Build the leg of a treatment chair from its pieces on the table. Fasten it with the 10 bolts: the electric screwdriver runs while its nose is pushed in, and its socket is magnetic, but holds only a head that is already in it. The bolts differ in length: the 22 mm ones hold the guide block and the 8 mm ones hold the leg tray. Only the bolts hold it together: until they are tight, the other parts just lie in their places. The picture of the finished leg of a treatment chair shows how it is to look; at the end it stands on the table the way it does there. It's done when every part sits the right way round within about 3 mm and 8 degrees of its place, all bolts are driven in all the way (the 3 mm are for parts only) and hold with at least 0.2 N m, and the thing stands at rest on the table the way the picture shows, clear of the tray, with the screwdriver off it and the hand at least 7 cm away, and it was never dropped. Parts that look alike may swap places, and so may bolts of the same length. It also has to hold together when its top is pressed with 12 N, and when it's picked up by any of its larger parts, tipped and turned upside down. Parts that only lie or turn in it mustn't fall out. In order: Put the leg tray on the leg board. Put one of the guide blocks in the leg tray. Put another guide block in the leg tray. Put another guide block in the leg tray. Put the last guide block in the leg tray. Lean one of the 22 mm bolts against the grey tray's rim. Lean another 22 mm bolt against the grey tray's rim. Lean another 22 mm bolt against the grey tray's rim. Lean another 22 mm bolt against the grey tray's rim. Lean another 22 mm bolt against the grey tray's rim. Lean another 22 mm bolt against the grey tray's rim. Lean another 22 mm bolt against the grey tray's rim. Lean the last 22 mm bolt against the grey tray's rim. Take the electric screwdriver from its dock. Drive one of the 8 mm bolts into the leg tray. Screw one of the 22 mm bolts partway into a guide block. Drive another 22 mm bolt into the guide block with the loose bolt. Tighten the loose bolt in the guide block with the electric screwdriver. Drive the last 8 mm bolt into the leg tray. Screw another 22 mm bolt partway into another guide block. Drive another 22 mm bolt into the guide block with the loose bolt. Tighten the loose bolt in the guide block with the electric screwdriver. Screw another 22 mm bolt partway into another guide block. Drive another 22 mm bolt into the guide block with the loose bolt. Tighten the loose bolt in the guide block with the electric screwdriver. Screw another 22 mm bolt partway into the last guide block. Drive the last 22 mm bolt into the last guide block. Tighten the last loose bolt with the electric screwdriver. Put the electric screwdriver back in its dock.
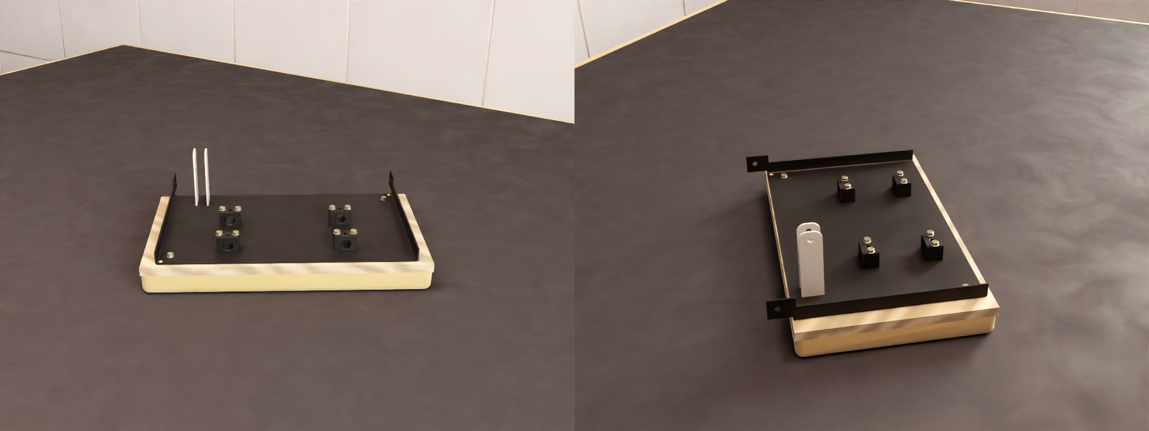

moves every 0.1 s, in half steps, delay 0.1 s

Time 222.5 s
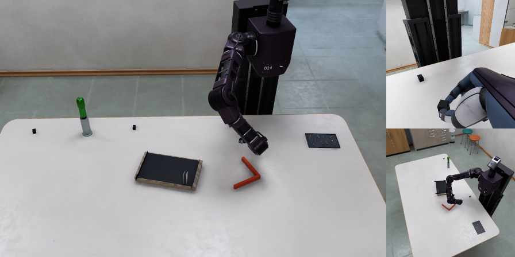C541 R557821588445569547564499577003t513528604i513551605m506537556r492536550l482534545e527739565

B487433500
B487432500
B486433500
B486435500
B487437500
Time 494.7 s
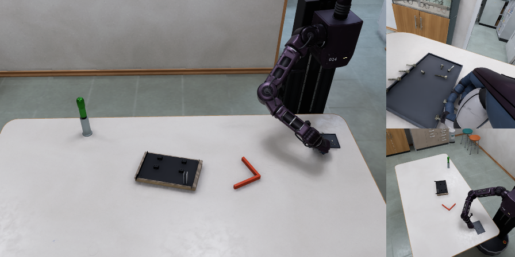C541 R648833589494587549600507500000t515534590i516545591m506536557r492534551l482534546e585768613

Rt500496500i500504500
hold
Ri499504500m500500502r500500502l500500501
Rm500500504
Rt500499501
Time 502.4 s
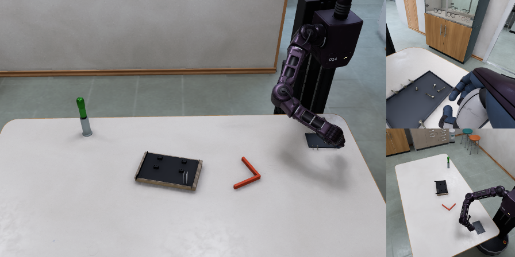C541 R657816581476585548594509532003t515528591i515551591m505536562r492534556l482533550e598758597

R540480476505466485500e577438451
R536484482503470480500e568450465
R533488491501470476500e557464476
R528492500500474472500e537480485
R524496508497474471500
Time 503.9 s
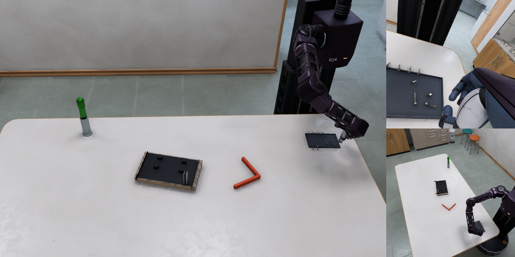C541 R675822591475596510545503589003t515528591i515551591m505536562r492534556l482533550e622742584

R503538514
R502518506498496501500
hold
R501498502
hold
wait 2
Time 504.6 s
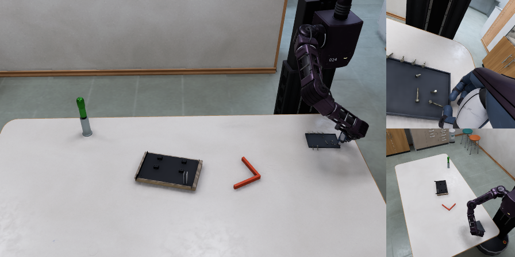C541 R675829593472596505539507592003t515528591i515551591m505536562r492534556l482533550e626746584

R501500502
R493506505
R482516509
R480520510
R488520507
R497514503
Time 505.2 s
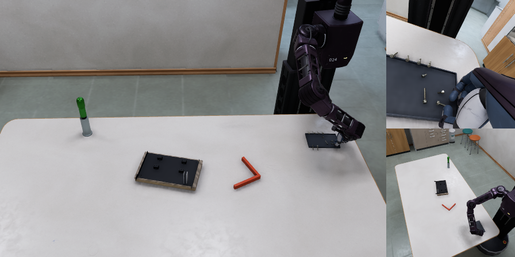C541 R673832595472596505539507592003t515528591i515551591m505536562r492534556l482533550e624747585

hold
hold
R501498502
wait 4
R501502502
hold
R501502504
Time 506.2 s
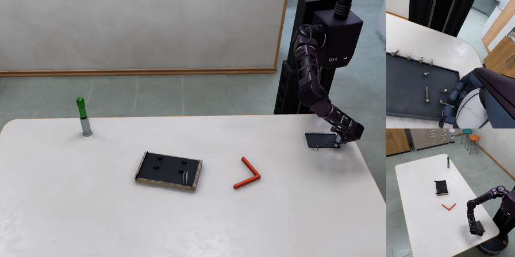C541 R672833595472596505539507592003t515528591i515551591m505536562r492534556l482533550e624748585

R504500505
R503500507
R503500507
hold
R502500506
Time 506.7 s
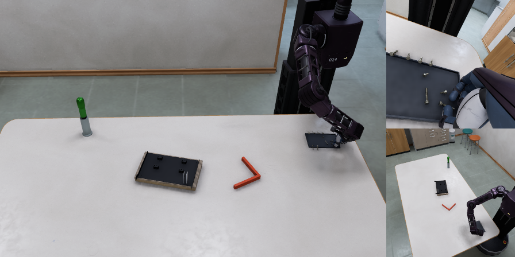C541 R672833595472596505539507592003t515528591i515551591m505536562r492534556l482533550e624749585

R502502506
hold
hold
Rt500502500i500499501
Rt500502499i500499500r500500499
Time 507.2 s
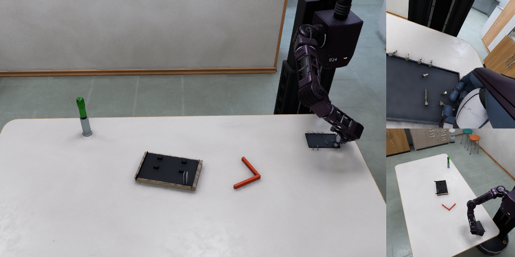C541 R673834596472596505539507592002t515528591i515550591m505536562r492534556l482533550e624749585

Rt500505498i500497499m500500498r500500498l500500498
Rt500505497i501496498m500500497
Rt500504499r500500497l501500498
R501500502t500502499m500500497l501500498
R501502502t500502500i500498500r500500498
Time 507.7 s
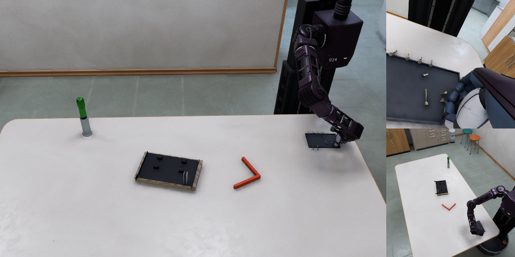C541 R672834596472596505539507592000t515534588i516547590m505536559r492534554l482533548e624749585

Ri500498500m501500497r500500498l500500498
Ri500498500r500500498l500500498
R503500501t500502500i500498500m500500497r500500498
Rr500500498l500501498
Rt500501500i500499500m500501499
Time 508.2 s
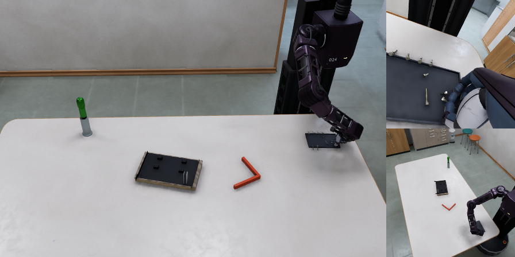C541 R672834596472596505539507592000t515534589i516546590m506536556r492534550l483533545e624749585

Rr499501499l500501500
Rt500500501i500500501m500501502
Rm500500503r500501501l500500502
Rt500499501i500501501m500500503r500500502l500500502
Rm500500503r500500503l500500502
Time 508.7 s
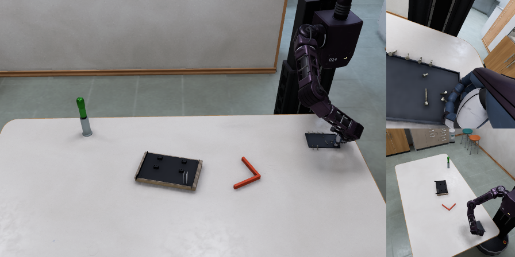C541 R673834596472596505539507592000t515534590i516546591m505537556r491535549l482534545e624749585

Rm500500503l500500502
R501502502t500501499i500500501r500500502
Ri500499500m500500501
Rm500500499r500500499
Rt500501500l500500499
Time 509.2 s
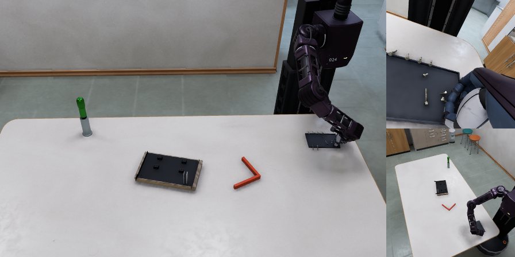C541 R673834596472596505539507592000t515534590i516545591m506537560r492535553l482534548e624749585

Rm500500498
R501500502
R501496502
R501490502
R501484502
hold
